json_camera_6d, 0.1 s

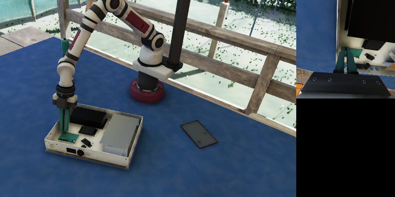R -327 115 1043, -14 93 33, 98 17 -6, 6. Camera 768, 9 -81 -58
{"arm": {"position": [-0.327, 0.115, 1.043], "rotation": [0.111, -0.321, 0.941, 0.984, 0.166, -0.059], "gripper": 0.006}}

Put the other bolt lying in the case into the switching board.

{"arm": {"position": [-0.326, 0.113, 1.044], "rotation": [0.110, -0.321, 0.941, 0.984, 0.166, -0.059], "gripper": 0.000}}
